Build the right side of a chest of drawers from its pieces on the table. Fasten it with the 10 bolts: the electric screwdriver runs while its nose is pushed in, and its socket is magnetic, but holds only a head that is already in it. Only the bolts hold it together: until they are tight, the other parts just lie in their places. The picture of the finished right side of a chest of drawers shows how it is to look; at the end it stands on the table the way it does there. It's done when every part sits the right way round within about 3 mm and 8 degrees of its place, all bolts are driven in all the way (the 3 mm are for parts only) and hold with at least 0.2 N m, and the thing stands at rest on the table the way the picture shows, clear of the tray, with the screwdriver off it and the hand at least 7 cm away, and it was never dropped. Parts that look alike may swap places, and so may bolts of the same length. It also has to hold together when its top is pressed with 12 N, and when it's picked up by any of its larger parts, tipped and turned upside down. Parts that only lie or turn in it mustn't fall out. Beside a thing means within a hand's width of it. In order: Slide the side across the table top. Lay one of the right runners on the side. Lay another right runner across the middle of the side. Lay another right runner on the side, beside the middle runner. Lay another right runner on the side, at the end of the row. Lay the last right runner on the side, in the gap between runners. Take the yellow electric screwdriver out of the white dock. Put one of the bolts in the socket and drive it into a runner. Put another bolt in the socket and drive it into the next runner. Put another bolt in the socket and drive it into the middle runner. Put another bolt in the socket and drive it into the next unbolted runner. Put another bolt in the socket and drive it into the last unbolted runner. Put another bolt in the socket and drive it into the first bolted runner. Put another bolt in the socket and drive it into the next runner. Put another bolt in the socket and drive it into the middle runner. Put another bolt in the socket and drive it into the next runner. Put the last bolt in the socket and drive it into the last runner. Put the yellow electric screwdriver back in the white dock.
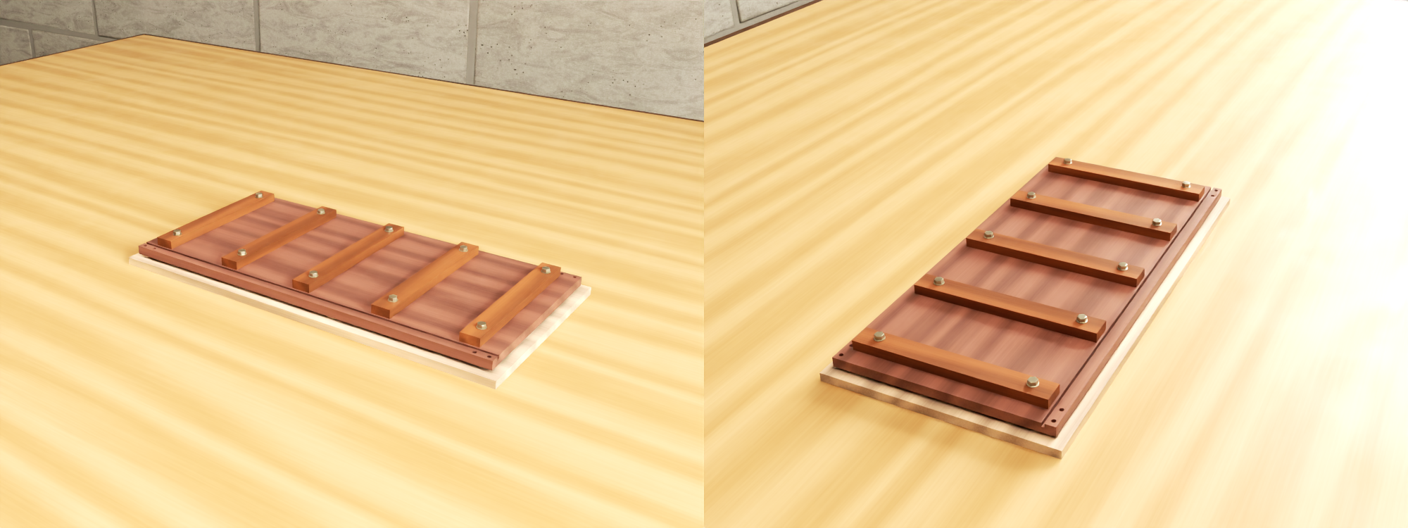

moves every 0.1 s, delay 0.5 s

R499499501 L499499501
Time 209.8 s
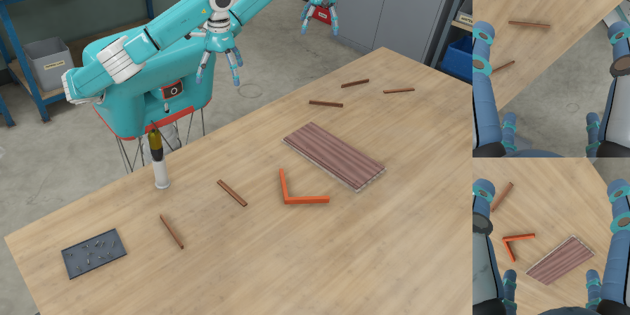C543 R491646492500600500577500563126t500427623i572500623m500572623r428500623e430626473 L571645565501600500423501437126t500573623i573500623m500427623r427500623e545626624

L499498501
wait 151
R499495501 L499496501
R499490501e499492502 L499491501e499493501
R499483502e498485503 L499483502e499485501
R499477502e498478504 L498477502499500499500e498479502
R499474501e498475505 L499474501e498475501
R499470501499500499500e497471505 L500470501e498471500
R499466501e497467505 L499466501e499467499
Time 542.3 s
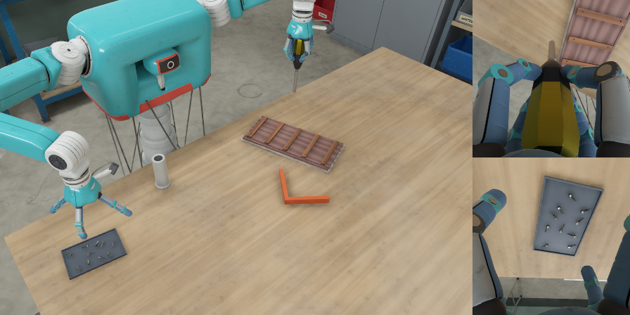C543 R411698405500600500495500400110t500438623i596500609m500562623r404500609e344635434 L552660539500600499545499411026t500521620i521500621m500482620r482500620e557621610

Li461499470m503535473r535499472
Li461499470m503535473r535499472
Li461499470m503535473r535499472
Li461499470m503535473r535499472
Li461499470m503535473r535499472
Li461499470m503535473r535499472
Li461499470m503535473r535499472
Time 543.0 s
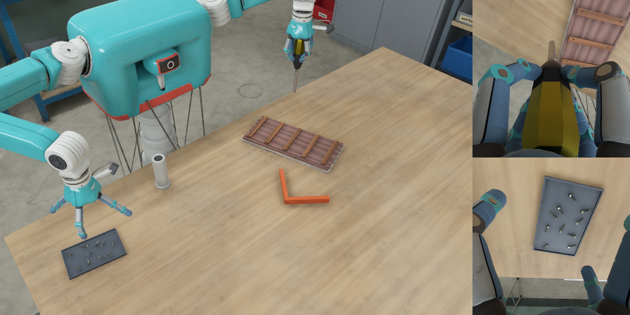C543 R411698405500600500495500400110t500438623i596500609m500562623r404500609e344635434 L552660539500600499545499411026t500521620i521500621m500482620r482500620e557621610

Li461499470m503535473r535499472
Li461499470m503535473r535499472
Li461499470m503535473r535499472
Li461499470m503535473r535499472
Li461499470m503535473r535499472
Li461499470m503535473r535499472
Li461499470m503535473r535499472
R499498500500502500500t500507500m500494500 Li461499470m503535473r535499472
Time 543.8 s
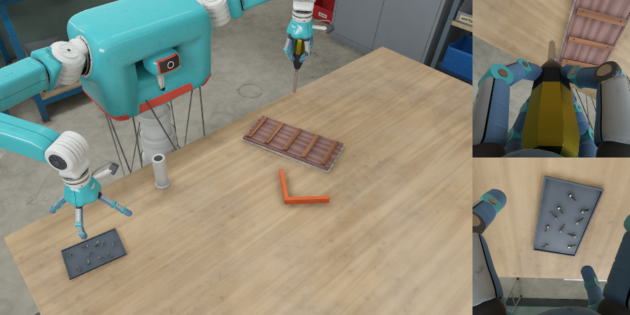C543 R411698405500600500495500400110t500438623i596500609m500562623r404500609e344635434 L552660539500600499545499411026t500521620i521500621m500482620r482500620e557621610

R499499500500506500500 Li461499470m503535473r535499472
R499501499500511500500t500512500m500490500 Li461499470m503535473r535499472
R499503498500520500500m500487500 Li461499470m503535473r535499472
R499503497500529500500t500506500m500487500 Lm503535473r535499472
R499504496500536500500t500504500m500488497 Lm503535473r535499472
R498505495500540500500t500505500m500488493 Lm503535473r535499472
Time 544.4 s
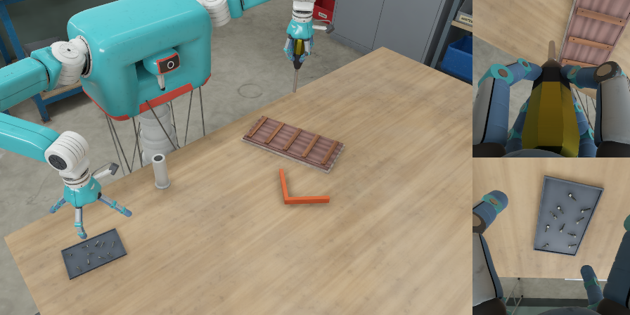C543 R411698405500600500493500400104t500442623i596500609m500559623r404500609e344635434 L552660539500600499545499411026t500521620i521500621m500482620r482500620e557621610

R498505495500542500500t500506499m500487489 Lm503535473r535499472
R498505496499542500500t500507497m500488491 Lm503535473r535499472
R498506496499542500500t500509494m500489495e501499499 Lm503535473r535499472
R498506496500542500500t500511490m500489498 Lm503535473r535499472
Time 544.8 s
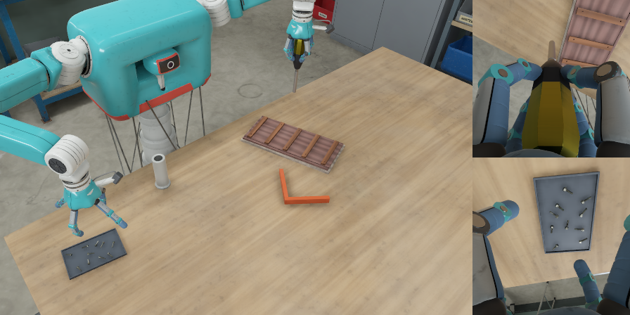C543 R410699404500600500466500406083t500451623i596500609m500547623r404500609e345635433 L552660539500600499545499411026t500521620i521500621m500482620r482500620e557621610

R499505495500542500500t500512491m500487499 Lm503535473r535499472
R499506496500542500500t500509494m500487500 Lm503535473r535499472
R499504495500542500500t500507498m500495500 Li461499469m503535473r535499472
R497504495500542500500t500505499m500495499 Li461499469m503535473r535499472
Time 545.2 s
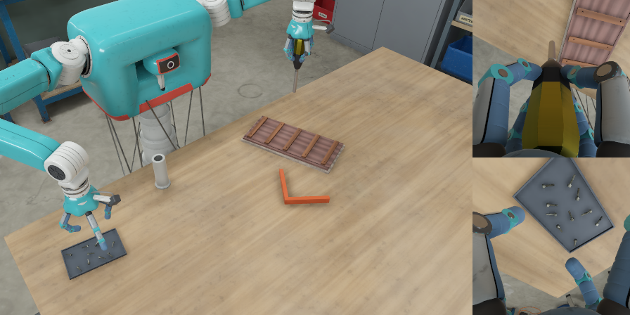C543 R410703402500600500414500449057t500459621i596500609m500530612r404500609e345637433 L552660539500600499545499411026t500521620i521500621m500482620r482500620e557621610

R498505496499542500500t500505500 Lm503535473r535499472
R499506496499542500500t500504500m500497500 Lm503535473r535499472
R499506495500542500500t500506500 Lm503535473r535499472
R498506495500541500500t500506500e503500499 Lm503535473r535499472
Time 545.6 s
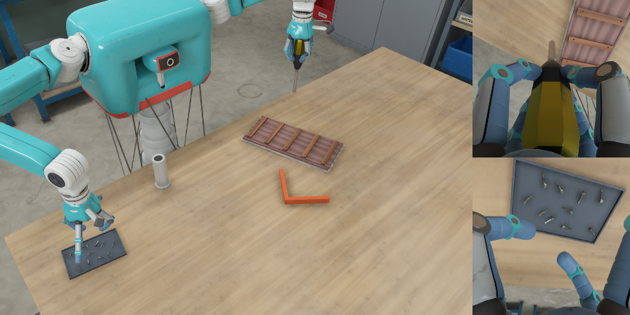C543 R409706400500600500400500508030t500473612i596500609m500516612r404500609e346637432 L552661539500600499545500411026t500521620i521500621m500482620r482500620e557620611

R498507495500538500500t500505500 Lm503535473r535499472e499504499
R498509496499533500500t500505500e502503499 Lm503535473r535499472
R499513498500524500500t500501499m500497498 Lm503535473r535499472
R500510498499516499500t500504497i498500502m500492495r504500503 Lm503535473r535499472
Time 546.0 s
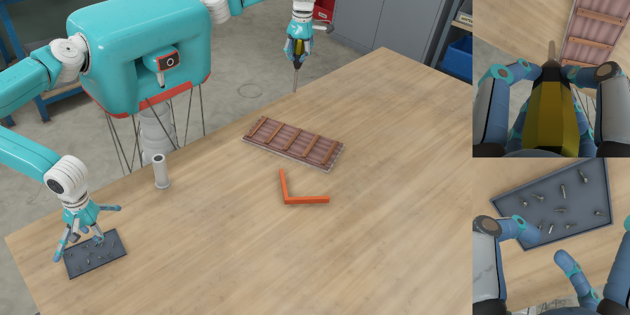C543 R409708399499600500419500559022t500478611i596500609m500513611r404500609e347639432 L552660539500600499545499411026t500521620i521500621m500482620r482500620e557620611

R498512501500507500500t500502500i500500499m500501500r500500499 Lm503535473
R499506500500502500500r499500499 Lm503535473
R499502500 Lm503535473
Ri503500497r499500500 Lm503535473
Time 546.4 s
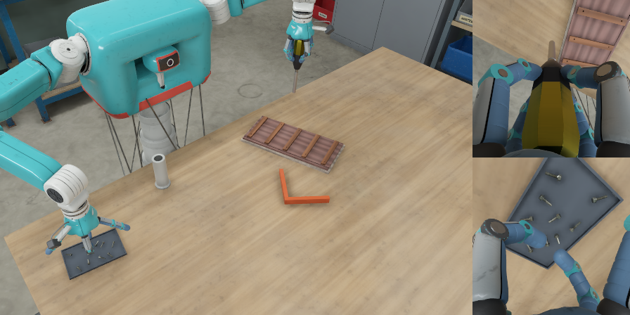C543 R409713397499600500467500594014t500485611i596500609m500512611r404500609e348641431 L552660539500600499545500411026t500521620i521500621m500482620r482500620e558621611

Ri503500497 Lm503535473
Lm503535473
Lm503535473
Lm503535473
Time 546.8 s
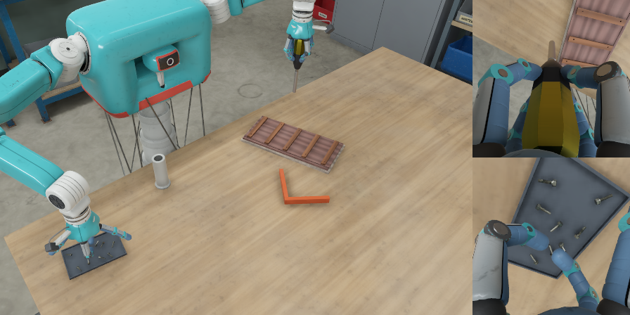C543 R409718396500600500477500597011t500487611i594500611m500511610r404500609e349643431 L552660539500600499545499411026t500521620i521500621m500482620r482500620e558620611

Lm503535473
Lm503535473
Lm503535473
Lm503535473
Lm503535473
Lm503535473
Lm503535473
Lm503535473
Lm503535473
Lt501478487m503535473
Lt501478487m503535473
Lt501478487m503535473
Lt501478487m503535473
Lt501478487m503535473
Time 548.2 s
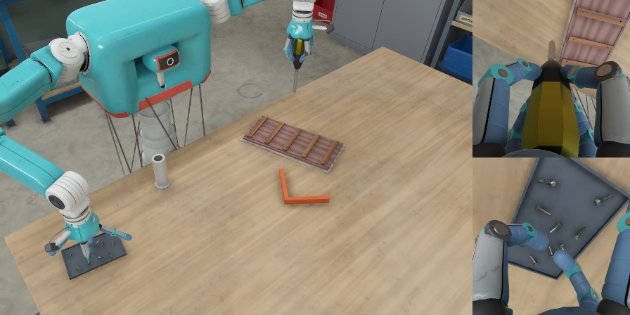C543 R409718396500600500476500597012t500487611i593500611m500513611r404500609e349643431 L552660539500600499545499411026t500521620i521500621m500482620r482500620e558620611

Lt501478487m503535473
Lt501478487m503535473
Lt501478487m504535473
Lt501478487m504535473
Lt501478487m504535473
Lt501478487m504535473
Lt501478487m504535473
Lt501478487m504535473
Lt501478487m504535473
Lt501478487m504535473
Lt501478487m504535473
Lt501478487m504535473
Lt501478487m504535473
Lt501478487m504535473
Lt501478487m504535473
R499500501 Lt501478487m504535473
R499502501500499500500 Lt501478487m504535473
R499504501 Lt501478487m504535473
R498503500500499500500 Lt501478487m504534473
R498503501 Lt501478487m504534473
R498503501500499500500 Lt501478487m504535473
R498503501500498500500 Lt501478487m504535473
R497503500 Lt501478487m504534473
R498504501 Lt501478487m504534473
